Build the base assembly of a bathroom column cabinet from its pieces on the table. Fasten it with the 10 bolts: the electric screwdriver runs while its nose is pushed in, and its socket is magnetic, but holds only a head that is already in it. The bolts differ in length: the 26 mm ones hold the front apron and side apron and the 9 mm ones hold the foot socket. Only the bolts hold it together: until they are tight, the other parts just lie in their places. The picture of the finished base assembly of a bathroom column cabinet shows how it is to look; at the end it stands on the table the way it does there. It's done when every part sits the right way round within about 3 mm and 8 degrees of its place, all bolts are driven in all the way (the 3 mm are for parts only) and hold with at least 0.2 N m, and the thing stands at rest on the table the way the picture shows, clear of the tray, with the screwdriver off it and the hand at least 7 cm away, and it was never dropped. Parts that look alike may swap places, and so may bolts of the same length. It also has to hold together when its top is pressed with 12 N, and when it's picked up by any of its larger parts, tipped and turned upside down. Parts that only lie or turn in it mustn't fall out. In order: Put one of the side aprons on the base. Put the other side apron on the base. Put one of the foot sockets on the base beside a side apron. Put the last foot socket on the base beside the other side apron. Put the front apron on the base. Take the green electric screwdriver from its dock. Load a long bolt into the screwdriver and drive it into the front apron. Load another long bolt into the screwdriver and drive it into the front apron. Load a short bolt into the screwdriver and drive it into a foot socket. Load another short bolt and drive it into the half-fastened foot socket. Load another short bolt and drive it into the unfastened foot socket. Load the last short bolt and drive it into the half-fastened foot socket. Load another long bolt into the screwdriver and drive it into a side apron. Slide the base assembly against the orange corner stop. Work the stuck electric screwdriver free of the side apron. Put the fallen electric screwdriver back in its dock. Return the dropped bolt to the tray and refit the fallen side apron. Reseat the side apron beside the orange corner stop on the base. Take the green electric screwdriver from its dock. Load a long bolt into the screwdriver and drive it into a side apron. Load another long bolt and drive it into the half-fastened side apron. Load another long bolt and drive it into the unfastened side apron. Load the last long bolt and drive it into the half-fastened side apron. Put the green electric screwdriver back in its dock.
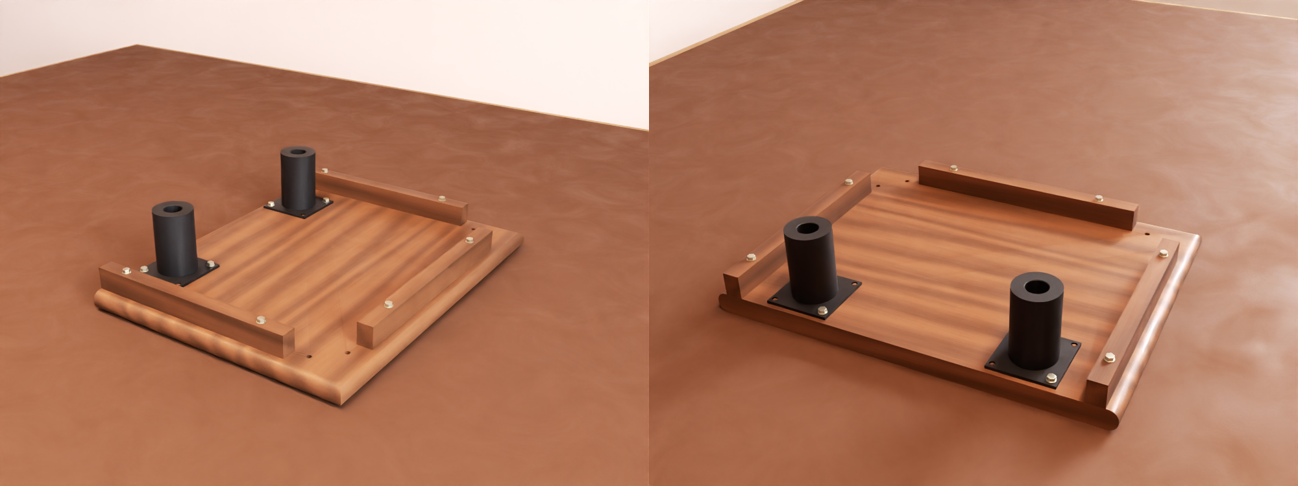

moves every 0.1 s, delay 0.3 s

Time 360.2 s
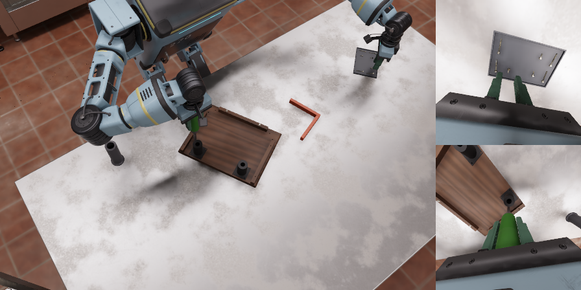C561 R484760411500600502419501441033e413729391 L666794507501600499526500597026e607729555

R498504501
hold
hold
hold
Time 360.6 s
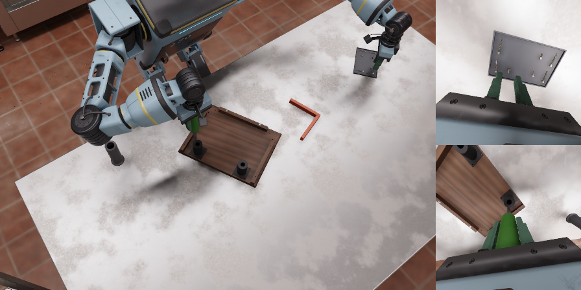C561 R484760411500600501419501441033e413729391 L666794507501600499526500597026e607729555

Re504512501
hold
hold
hold
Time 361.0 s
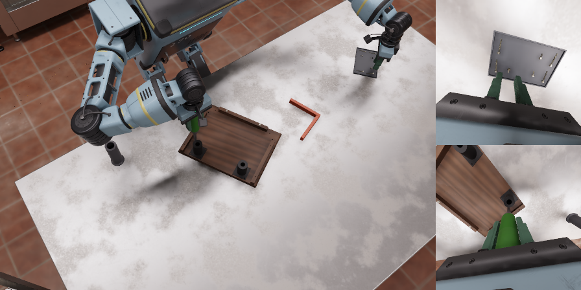C561 R484761411500600501419501441033e413731391 L666794507501600499526500597026e607729555

hold
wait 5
R499500501
R499498501e498493500
R500497501
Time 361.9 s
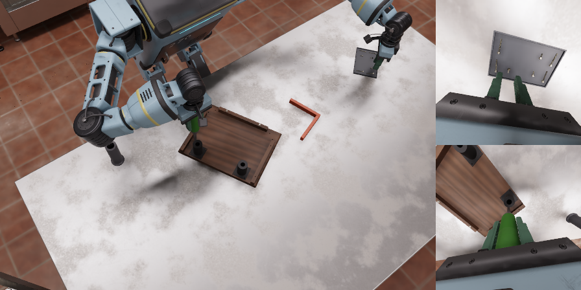C561 R484761411500600501419501441033e414732391 L666794507501600499526500597026e607729555

R500495501e499489499
R500495501
hold
R500498500
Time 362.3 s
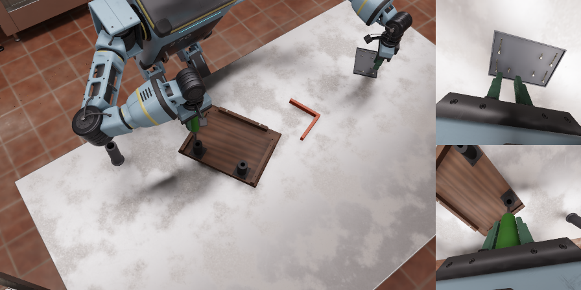C561 R484760411500600501419501441033e413729391 L666794506501600500526500597026e607728555

hold
hold
hold
hold
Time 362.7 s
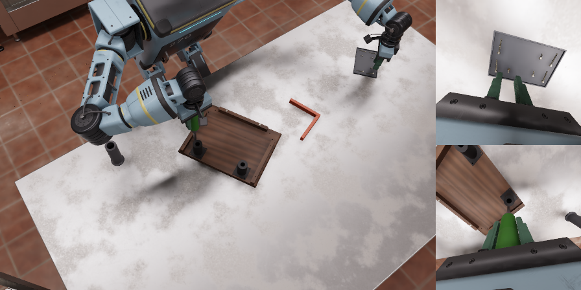C561 R484759411500600502419501441033e413728391 L666794506501600499526500597026e607728555

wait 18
R500501500
R500504500
R499505500
R499505500
R500505500
hold
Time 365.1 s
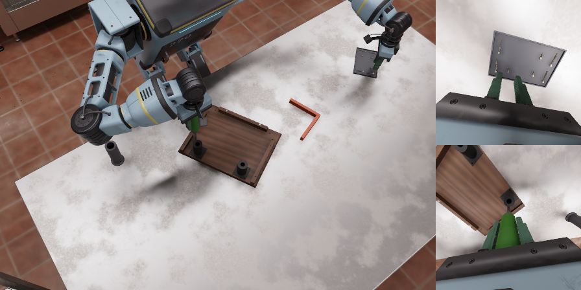C561 R484760411500600502419501441033e413728391 L666794507501600499526500597026e607728555

hold
R498504500
hold
hold
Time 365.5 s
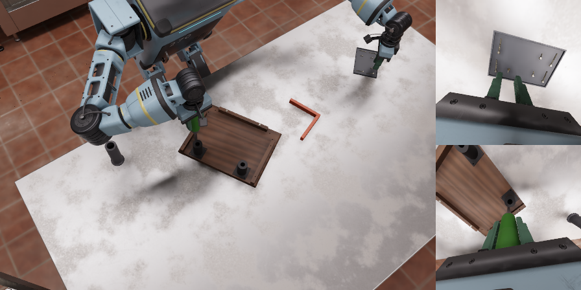C561 R484760411501600501419501441033e412728391 L666794507501600499526500597026e607728555

hold
hold
Re504514501
hold
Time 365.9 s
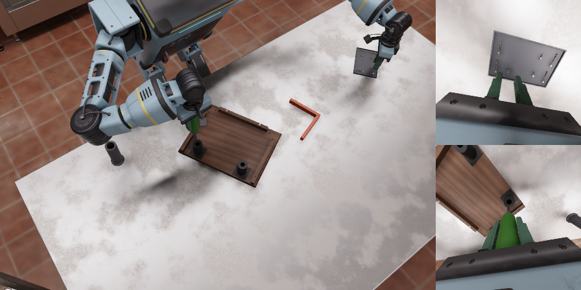C561 R484761411500600501419501441033e413729391 L666794506501600499526500597026e607728555

hold
hold
hold
hold
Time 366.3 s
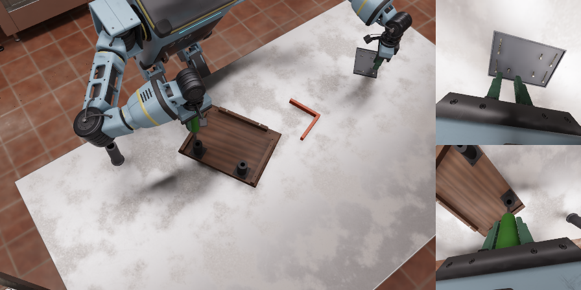C561 R484761411500600501419501441033e414732391 L666794506501600499526500597026e607728555

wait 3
R499502500
R499499500e498495500
R499497500
R499496501e499490499
R500495501
R500495501
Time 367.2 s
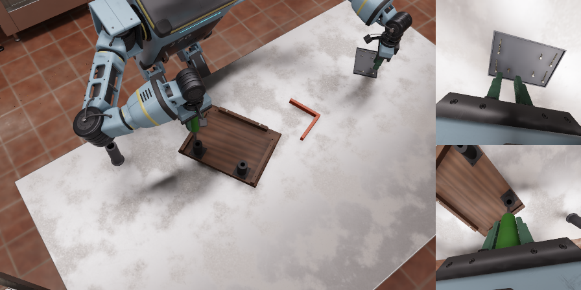C561 R484760411500600501419501441033e413730391 L666794506501600499526500597026e607728555

hold
hold
hold
hold
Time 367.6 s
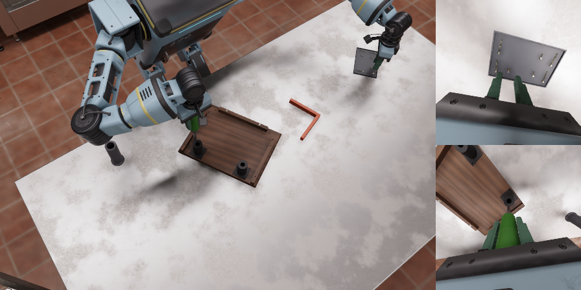C561 R484759411500600502419501441033e413728391 L666794507501600499526500597026e607728555

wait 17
R500500500
R500502500
R500504500
R500504500
R500505500
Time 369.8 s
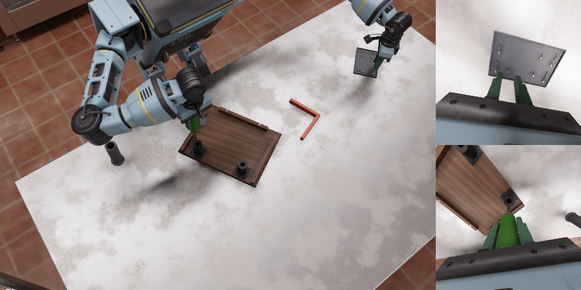C561 R484760411500600502419501441033e413729391 L666794506501600499526500597026e607728555

hold
hold
R499504500
hold
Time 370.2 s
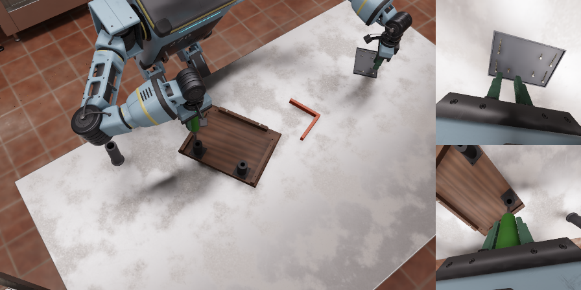C561 R484760411500600502419501441033e413729391 L666794507501600499526500597026e607728555

R498504501
hold
hold
hold
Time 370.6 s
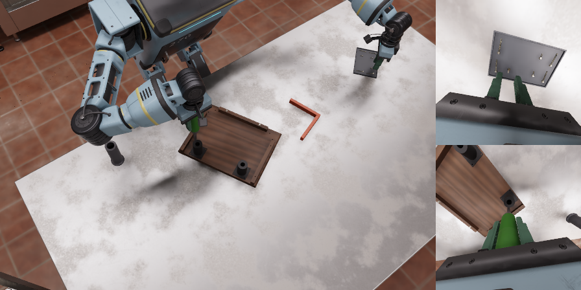C561 R484761411500600501419501441033e413729391 L666794507501600499526500597026e607728555

Re503511501
hold
hold
hold
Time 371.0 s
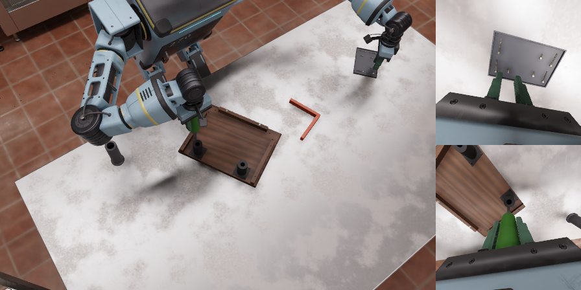C561 R484761411500600501419501441033e413731391 L666794507501600499526500597026e607728555

hold
hold
hold
hold
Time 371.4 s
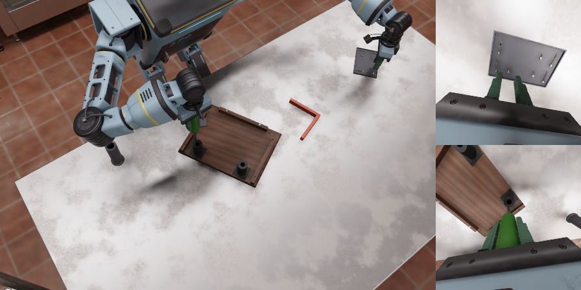C561 R484761411500600501419501441033e414732391 L666794507501600499526500597026e607728555

hold
R500501501
R500498500e500495499
R500496500
R500494500e499490499
R500494501
R500496501
hold
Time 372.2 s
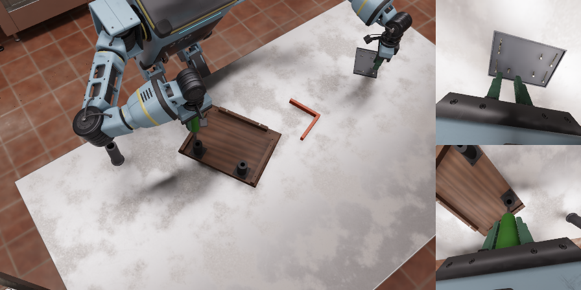C561 R484760411500600502419501441033e413729391 L666794506501600500526500597026e607728555

hold
hold
hold
hold
hold
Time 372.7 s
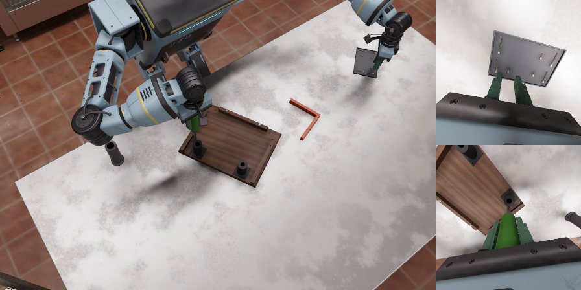C561 R484759411500600502419501441033e414728391 L666794506501600499526500597026e607728555

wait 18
R500501500
R499503500
R499504500
R500504500
R500506500
R500504500
hold
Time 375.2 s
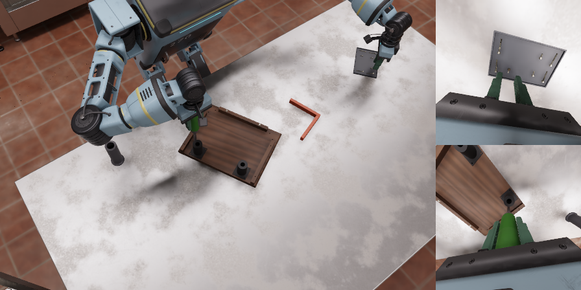C561 R484760411500600502419501441033e413729391 L666794507501600499526500597026e607728555

R499504500
hold
hold
hold
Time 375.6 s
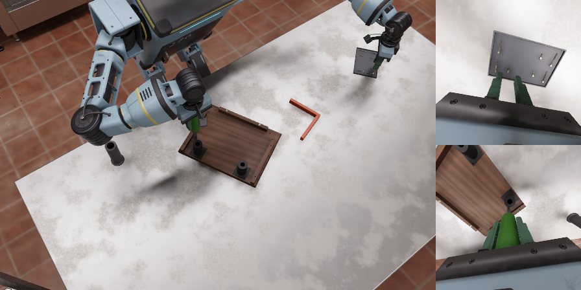C561 R484760411501600501419502441033e413729391 L666794507501600499526500597026e607728555

hold
Re503511501
hold
hold
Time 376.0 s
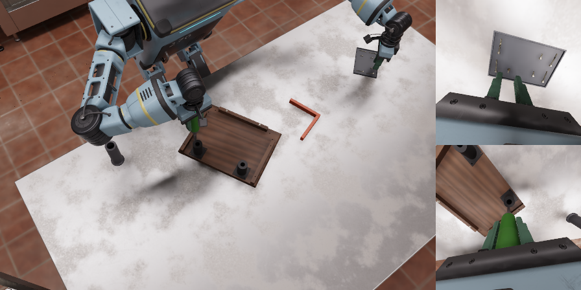C561 R484761411500600501419501441033e413729391 L666794506501600499526500597026e607728555

hold
hold
hold
hold
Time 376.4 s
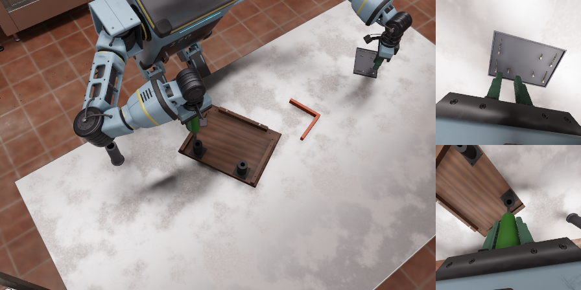C561 R484761411500600501419501441033e414732391 L666794506501600499526500597026e607728555

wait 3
R500500500
R500497500e499493499
R499496500
R499494500e497490499
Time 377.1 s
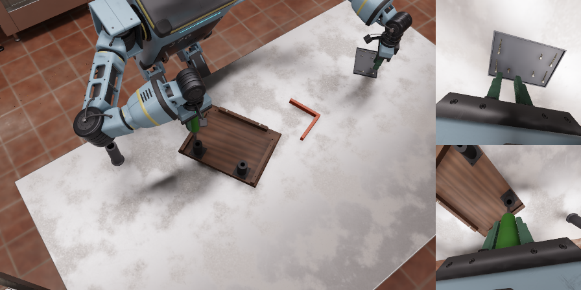C561 R484761411500600501419501441033e414732391 L666794507501600499526500597026e607728555

R499494501
hold
hold
hold
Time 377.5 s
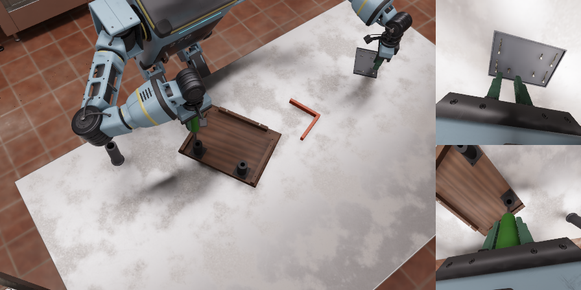C561 R484759411500600502419501441033e413728391 L666794506501600499526500597026e607728555

hold
hold
hold
hold
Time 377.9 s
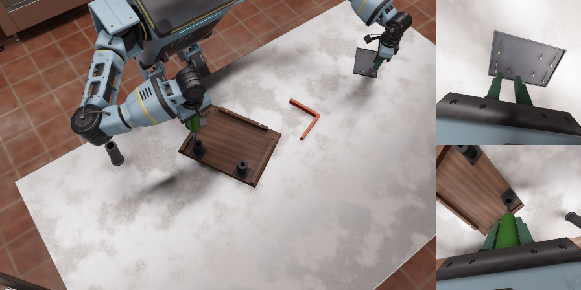C561 R484759411500600502419501441033e413728391 L666794506501600499526500597026e607728555

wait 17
R500501500
R500504500
R500505500
R500505500
R500505500
R500504500
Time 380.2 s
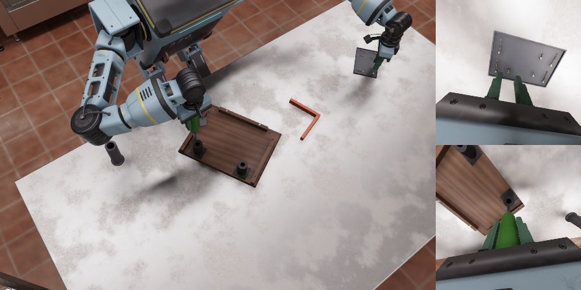C561 R484760411500600502419501441033e413728391 L666794506501600499526500597026e607728555

hold
hold
R498504501
hold
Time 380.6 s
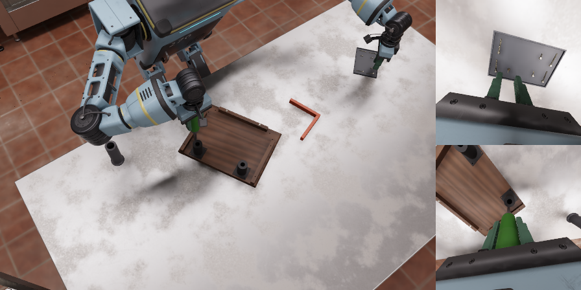C561 R484761411501600501419501441033e412729391 L666794507501600499526500597026e607728555

hold
hold
Re504513501
hold
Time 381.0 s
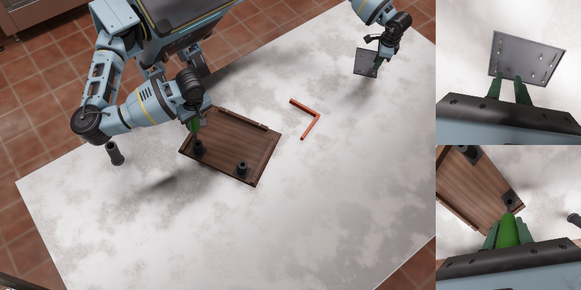C561 R484761411501600501419501441033e412729391 L666794507501600499526500597026e607728555

hold
hold
hold
hold
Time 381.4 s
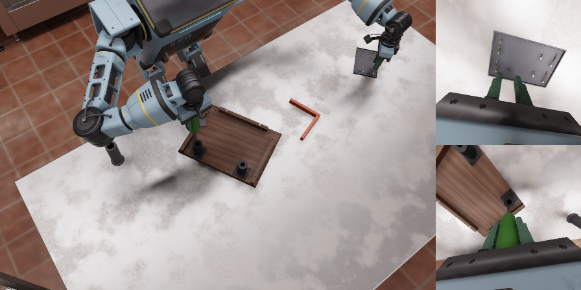C561 R484761411500600501419501441033e413732391 L666794506501600499526500597026e607728555

hold
hold
hold
hold
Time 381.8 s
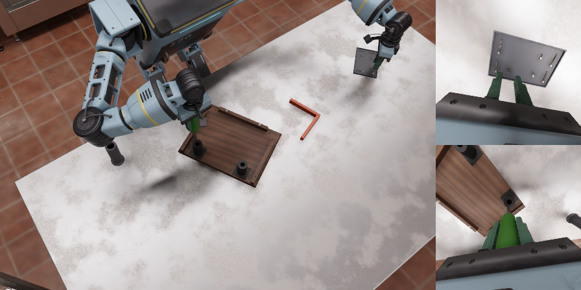C561 R484761411500600501419501441033e413732391 L666794507501600499526500597026e607728555

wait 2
R500501500
R500498500e500494499
R499497501
R499495501e498490499
hold
R499496501
hold
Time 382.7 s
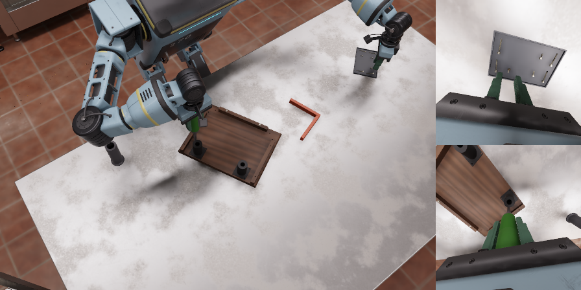C561 R484760411500600501419501441033e413729391 L666794506501600500526500597026e607728555

hold
hold
hold
hold
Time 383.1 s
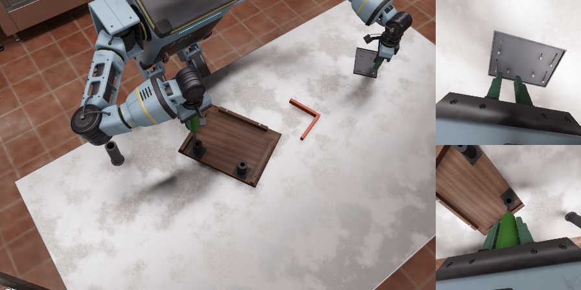C561 R484759411500600502419501441033e413728391 L666794506501600499526500597026e607728555

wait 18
R500500500
R500502500
R500504500
R500505500
R500505500
R500504500
hold
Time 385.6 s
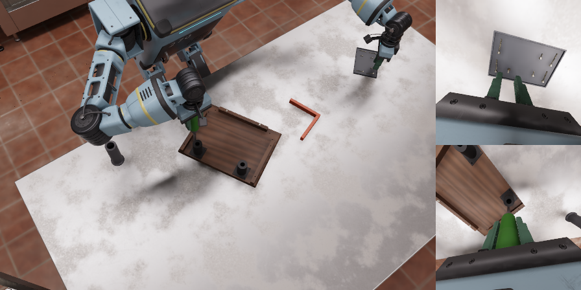C561 R484760411500600502419501441033e413729391 L666794507501600499526500597026e607728555

R499504500
hold
R499504501
hold
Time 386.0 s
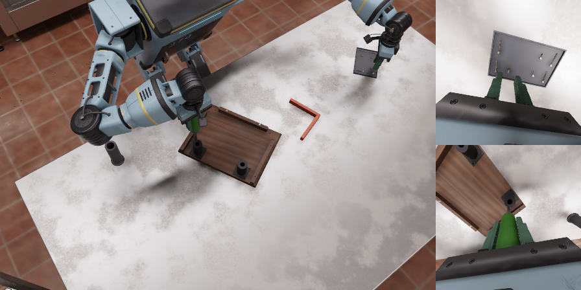C561 R484761411501600501419501441033e413729391 L666794507501600499526500597026e607728555

hold
hold
Re503513501
hold
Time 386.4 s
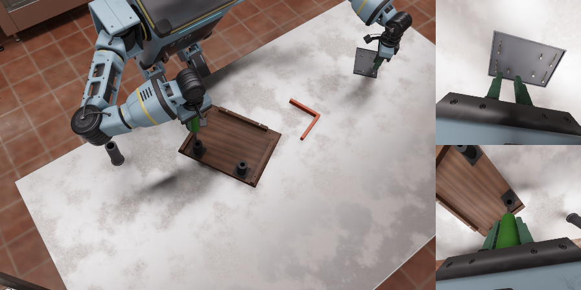C561 R484761411500600501419501441033e413729391 L666794507501600499526500597026e607728555

hold
hold
hold
hold
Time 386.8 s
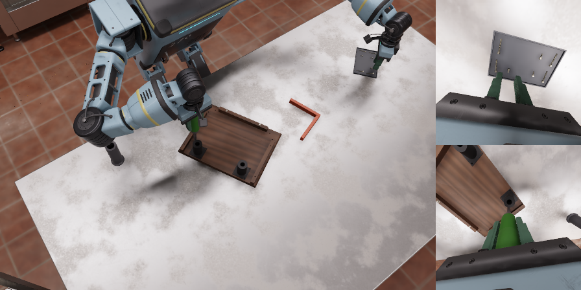C561 R484761411500600501420501440033e414732391 L666794506501600499526500597026e607729555

hold
hold
hold
hold
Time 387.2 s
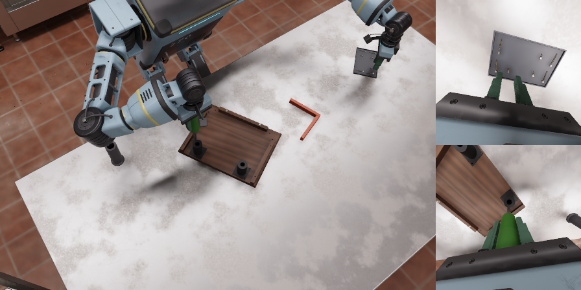C561 R484761411500600501419501441033e414732391 L666794507501600499526500597026e607729555

R499501500
R499499500e498493500
R499497500
R499496500e499490499
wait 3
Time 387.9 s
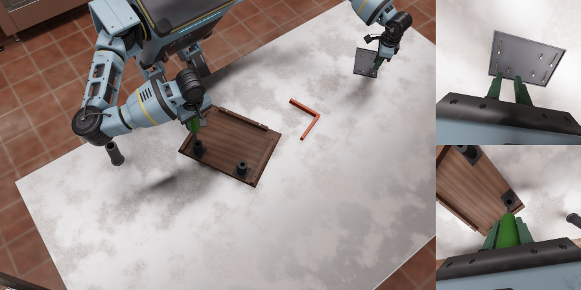C561 R484760411500600502419501441033e413729391 L666794506501600500526500597026e607728555

hold
hold
hold
hold
hold
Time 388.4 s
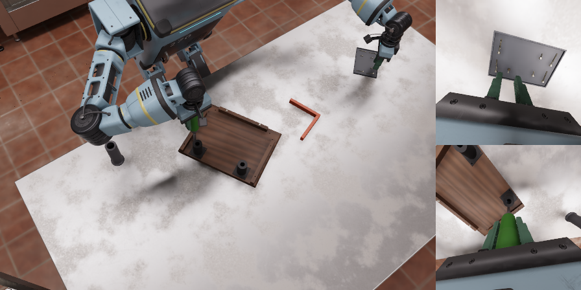C561 R484760411499600502419501441033e413728391 L666794506501600499526500597026e607728555

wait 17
R500501501
R500504501
R500505501
R500505501
R500504500
hold
R499505500
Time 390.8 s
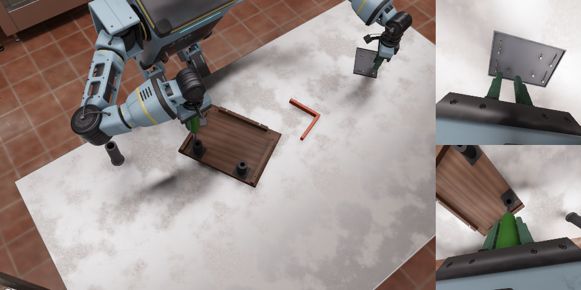C561 R484760411500600501419501441033e413729391 L666794507501600499526500597026e607728555

hold
R499504500
hold
hold
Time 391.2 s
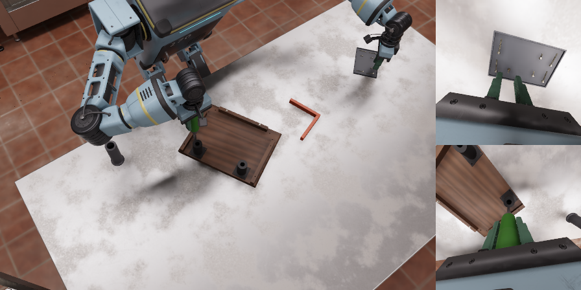C561 R484761411501600501419501441033e413729391 L666794507501600499526500597026e607728555

hold
Re504513501
hold
hold
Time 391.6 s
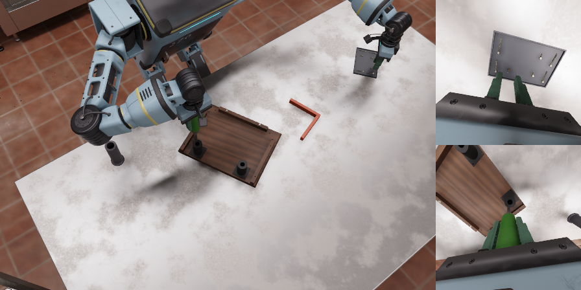C561 R484761411501600501419501441033e413729391 L666794507501600499526500597026e607728555

hold
hold
hold
hold
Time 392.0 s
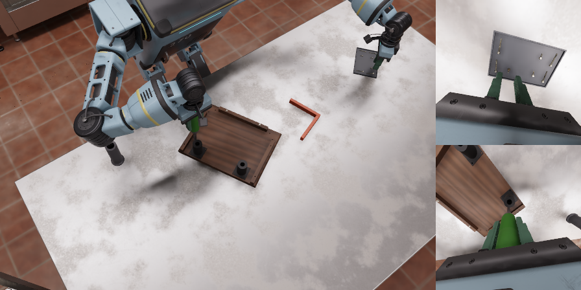C561 R484761411500600501420501440033e414732391 L666794507501600499526500597026e607728555

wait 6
R499502500
R499499501e499495500
R499497501
R499496501e499490499
R500495500
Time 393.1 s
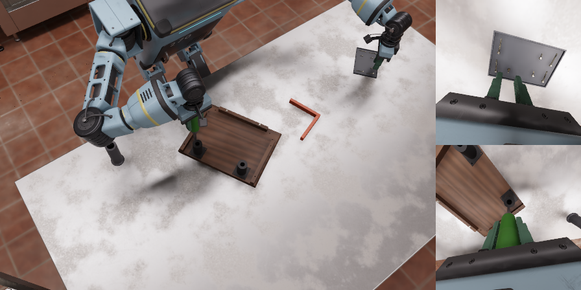C561 R484761411500600501419501441033e413731391 L666794507501600499526500597026e607728555

R500495500
hold
R500499500
hold
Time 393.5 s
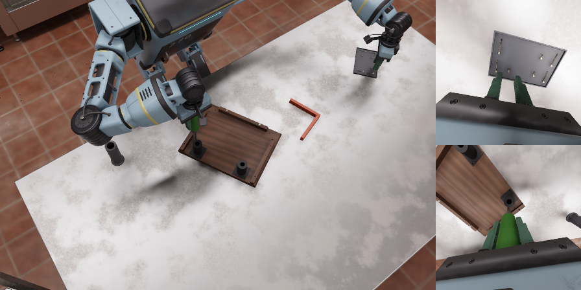C561 R484759411500600502419501441033e413728391 L666794506501600499526500597026e607728555

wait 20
R500501501
R500504501
R499505500
R499505500
